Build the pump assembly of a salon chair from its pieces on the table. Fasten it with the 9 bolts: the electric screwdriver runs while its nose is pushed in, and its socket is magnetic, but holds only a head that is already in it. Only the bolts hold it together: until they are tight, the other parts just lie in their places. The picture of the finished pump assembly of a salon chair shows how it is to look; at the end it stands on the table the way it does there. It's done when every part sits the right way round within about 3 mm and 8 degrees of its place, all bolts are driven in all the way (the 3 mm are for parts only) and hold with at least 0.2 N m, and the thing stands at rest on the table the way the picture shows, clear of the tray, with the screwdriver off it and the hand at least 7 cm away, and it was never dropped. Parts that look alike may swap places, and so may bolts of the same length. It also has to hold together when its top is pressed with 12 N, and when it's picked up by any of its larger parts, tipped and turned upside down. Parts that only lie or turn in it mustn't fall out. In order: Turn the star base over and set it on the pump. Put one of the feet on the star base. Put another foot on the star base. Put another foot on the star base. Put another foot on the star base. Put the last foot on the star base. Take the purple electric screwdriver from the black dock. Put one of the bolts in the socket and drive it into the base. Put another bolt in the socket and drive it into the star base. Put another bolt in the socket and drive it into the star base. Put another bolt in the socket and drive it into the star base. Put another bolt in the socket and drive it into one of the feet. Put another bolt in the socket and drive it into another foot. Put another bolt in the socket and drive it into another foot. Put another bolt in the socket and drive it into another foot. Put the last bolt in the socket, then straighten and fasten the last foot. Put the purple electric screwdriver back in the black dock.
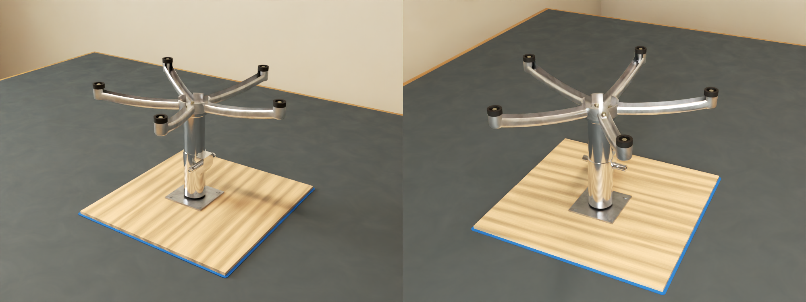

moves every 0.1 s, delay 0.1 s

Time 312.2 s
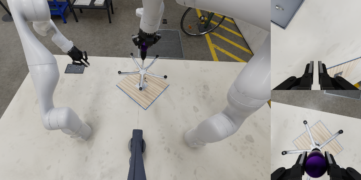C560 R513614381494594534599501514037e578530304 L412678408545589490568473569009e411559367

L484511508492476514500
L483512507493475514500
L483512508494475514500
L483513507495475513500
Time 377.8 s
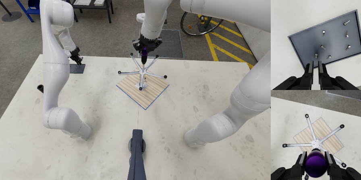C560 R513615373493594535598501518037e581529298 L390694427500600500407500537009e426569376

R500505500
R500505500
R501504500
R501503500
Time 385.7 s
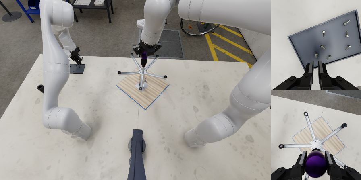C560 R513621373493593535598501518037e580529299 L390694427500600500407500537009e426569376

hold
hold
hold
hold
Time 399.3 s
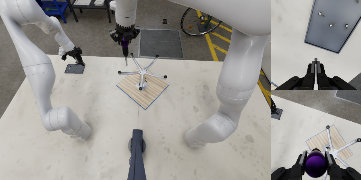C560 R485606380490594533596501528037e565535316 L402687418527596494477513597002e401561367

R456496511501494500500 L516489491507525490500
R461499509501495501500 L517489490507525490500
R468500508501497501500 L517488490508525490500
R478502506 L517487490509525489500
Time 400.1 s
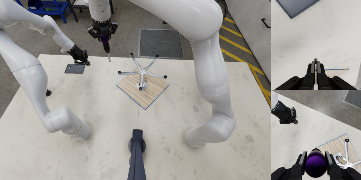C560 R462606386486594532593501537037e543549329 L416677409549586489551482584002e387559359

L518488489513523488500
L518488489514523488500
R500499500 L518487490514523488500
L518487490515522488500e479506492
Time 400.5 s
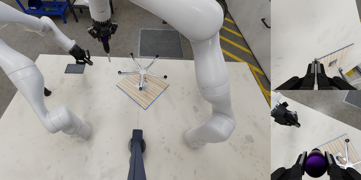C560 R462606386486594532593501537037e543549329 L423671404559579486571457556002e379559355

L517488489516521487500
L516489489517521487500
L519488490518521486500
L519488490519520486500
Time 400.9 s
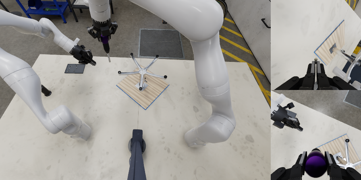C560 R462606386486594532593501537037e543549329 L430666400568571484573434519002e371561352

R500499500 L517488491519519486500
L517488491520519486500
L517490491520518486500
L516490491521517486500
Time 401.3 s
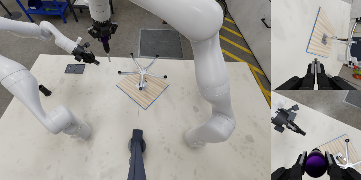C560 R462606386486594532593501537037e543549329 L438662396577561482557421477002e362566349

L516490490522517485500
L515491492523516485500
L515492493523515485500
L514492493523514486500
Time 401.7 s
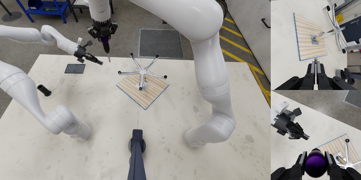C560 R462606386486594532593501537037e543549329 L445658393585550480529426440002e353574348

L513493493523513485500
L512494494524512485500
L511496495524511485500
L512495495525510485500
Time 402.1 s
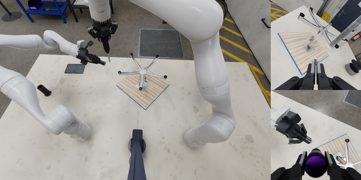C560 R462606386486594532593501537037e543549329 L451655390590537478501449414002e344587347

L510497496525509485500
L509498497523508486500
L507499497520507488500
L505499498516505491500
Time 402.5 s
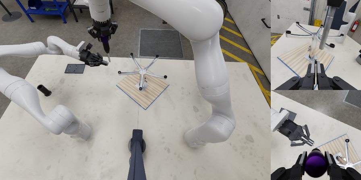C560 R462606386486594532593501537037e543549329 L455654389594525477481484403002e336604347

L503499499510503494500
L502499499505501496500
hold
L500500500500500500500
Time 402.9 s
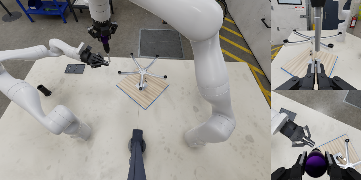C560 R462606386486594532593501537037e543549329 L457653388595520477477499403002e334613348

hold
hold
hold
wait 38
L502499499
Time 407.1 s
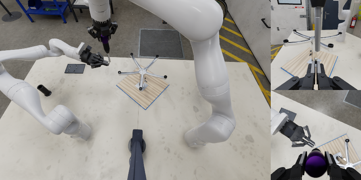C560 R462606386486594532593501537037e543549329 L456653388595520477477498403002e334613348

L504498497
L506496497
L505495498
L504495498
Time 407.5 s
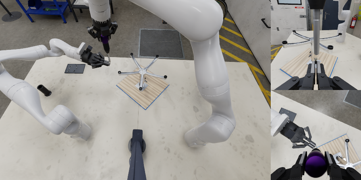C560 R462606386486594532593501537037e543549329 L458652387595520477477498403002e334612348

L503496498
L502495499
L500495500
hold
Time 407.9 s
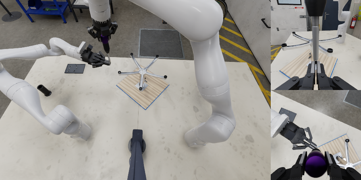C560 R462606386486594532593501537037e543549329 L459650387595521477477498403002e334611348

hold
L499499500
L499499499
L500499498
L502499499
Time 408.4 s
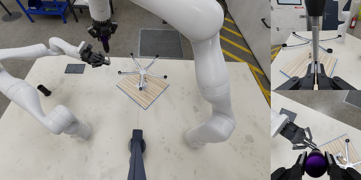C560 R462606386486594532593502537037e543549328 L459650387595521477477498403002e334610347

R500501501501500499500 L502499501
L502499502
L500499502
R500501500 L498499501
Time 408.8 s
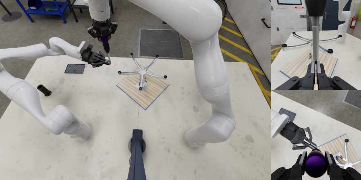C560 R462606386487594532593500537037e542549328 L460650387595521477477498403002e334610348

L497499500
L498499499
L499499497
L500499497
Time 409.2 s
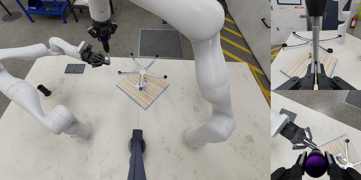C560 R462606386486594532593501537037e543549328 L459650387595521477477498403002e334610348

L500499498
hold
hold
hold
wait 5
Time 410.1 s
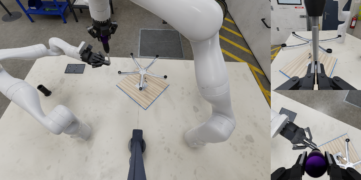C560 R462606386486594531593502537037e543549329 L459650386595521477477498403002e334610347

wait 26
L501498500
L501497502
L501495502
L500494501
L501494500
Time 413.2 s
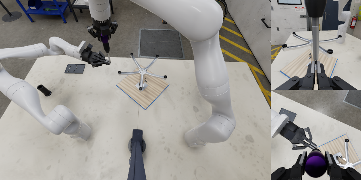C560 R462605386486594532593501537037e543549329 L459649387595521477477498403002e334609348

L501495500500500498500
L501496499499500494500
L501498499498500490500
L502499499498500488500
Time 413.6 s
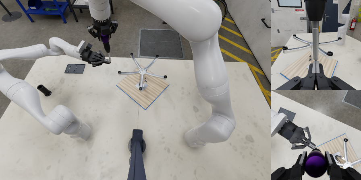C560 R463605386487594532593500537037e542549328 L460648387596516477477499403000e334611347

L503499499497501487500
L503498499498501490500
L503498498499500494500
L502499499499500497500
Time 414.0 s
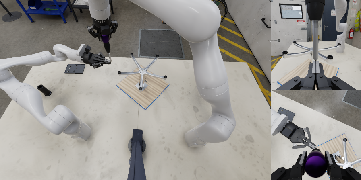C560 R463605386488594532593499536037e542550329 L460648387597502476476499403000e332626348

L502501499
L502502499
hold
hold
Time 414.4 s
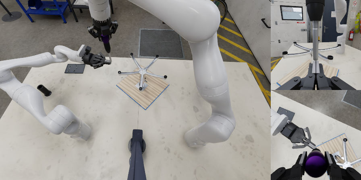C560 R463606386488594532593499536037e542550329 L460649387597500476476499403000e332628348

L501500499
hold
hold
hold
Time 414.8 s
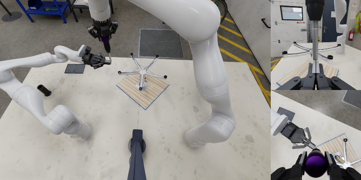C560 R463606386488594532593499536037e542550329 L460649387597500476476499403000e332628348

hold
hold
hold
hold
hold
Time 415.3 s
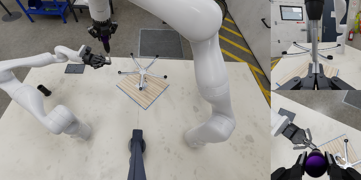C560 R463606387487594533593500537037e542549328 L461649386597500476476499403000e332628349

hold
hold
hold
R499501499
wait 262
L500502500
L500504500
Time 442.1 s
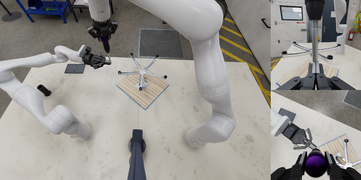C560 R462606386487594533593500537037e543549328 L461649386597500476476499403000e332628349

L498505501
L494503502500500500508
L488502503
L483502505501500501512
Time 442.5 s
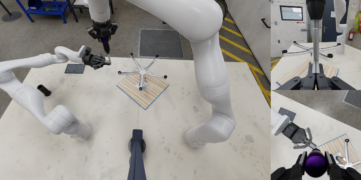C560 R462607386487594532593500537037e543549328 L460651387597500476476499403000e332629348

L481502510502501505500
L483502516503502509500
R500498500 L490503523505504514500
L497505530507506519500
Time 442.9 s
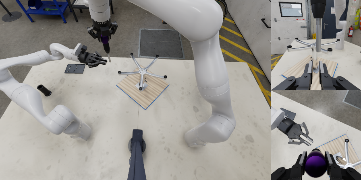C560 R462606386487594532593501537037e543549328 L452651391597507475475500403012e332624348

L502505537509507523500
L505506540510508526505
L508507538510508526500
L511509533509508526500
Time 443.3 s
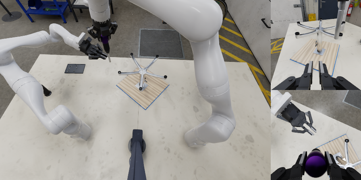C560 R462606386487594532593501537037e543549328 L452654406587539470466503406014e347604361

L513515525508508524497
L516519515508507521500
L517525505506505516500
L520527497504503511500
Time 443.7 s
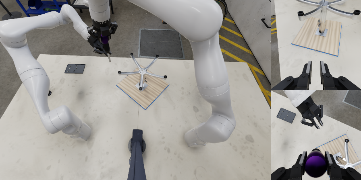C560 R462606386487594532593501537037e543549328 L457659417565569467455500411013e369590373

L521529491502502506500e512501508
L521528489
L520529489501500501500
L522529488
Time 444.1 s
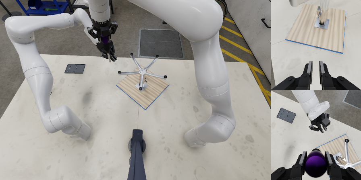C560 R462606386487594532593501537037e543549328 L465671414556576468452499412014e376590377

L521529488
L520529488
L519525490
L516520492
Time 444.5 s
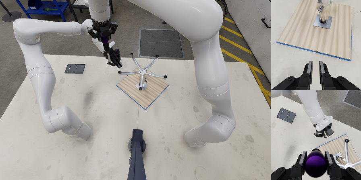C560 R462606386486594532593501537037e543549328 L474684409556577468452499412014e379594381

L511515494
L508509496
hold
hold
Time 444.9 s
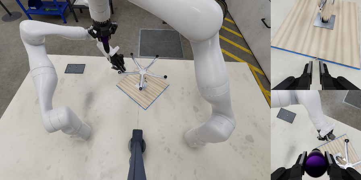C560 R462606386487594532593501537037e543549328 L480691406556577468452499412014e381597383

hold
hold
L500500500
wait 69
L500501500500501499504
L502503499499503499500
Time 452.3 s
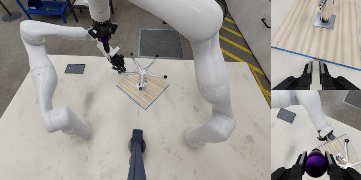C560 R462606386487594532593501537037e543549328 L480691406556577468452499412014e381597383

L504506498498506498503
L507508496498511497500
L508511496498513497500
L509512495497513497500
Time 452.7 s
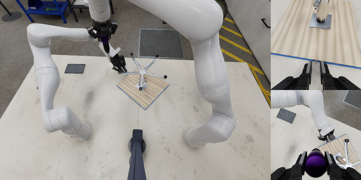C560 R462606386487594532593501537037e543549328 L482694405555574460442499419017e384603386

L508512495498510497500
L505510496499506498504
L503507498499503499500
L501505499
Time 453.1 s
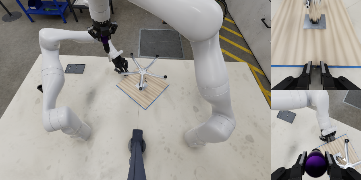C560 R462606386487594532593501537037e543549328 L485698403552571452432499427021e390612391

L501504500500500500497
hold
L500502500
hold
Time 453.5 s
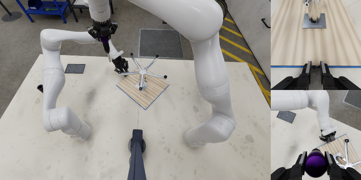C560 R462606386487594532593501537037e543549328 L485699403552570451432500427018e390613391

hold
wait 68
L500502500500500500497
L500502500500500500495
hold
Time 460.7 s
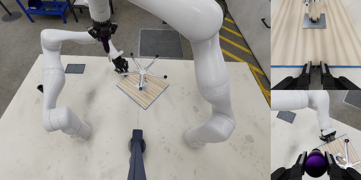C560 R462606386487594532593501537037e543549328 L485699403552570451432499427017e391613391

hold
L500502499
L500502499501500501497
hold
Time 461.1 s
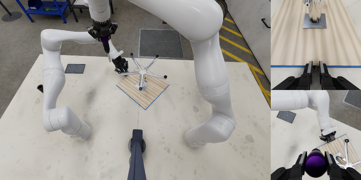C560 R462606386487594532593501537037e543549328 L485699403552570451432499427011e391614391

hold
L501502500500500500500
hold
hold
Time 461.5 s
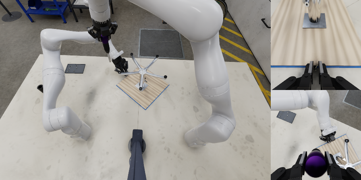C560 R462606386487594532593501537037e543549328 L485699403551571451432499427010e391613391

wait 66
L500502500500500500497
hold
hold
hold
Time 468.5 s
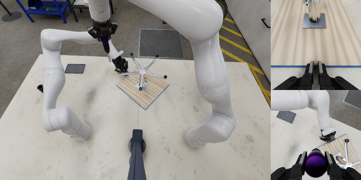C560 R462606386487594532593501537037e543549328 L485699403551570451431499427006e391613391

hold
L500500500
hold
L500500500500500500505
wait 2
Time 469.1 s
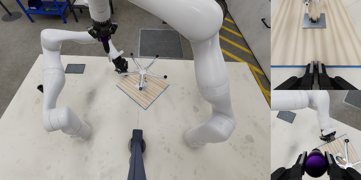C560 R462606386487594532593501537037e543549328 L485699403551570451431499427006e391613391

hold
L500500500500500500497
hold
hold
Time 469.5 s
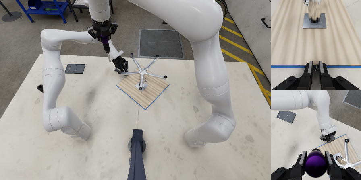C560 R462606386487594532593501537037e543549328 L485699403551570451431499427011e391613391

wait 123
L500500500500500500497
hold
hold
hold
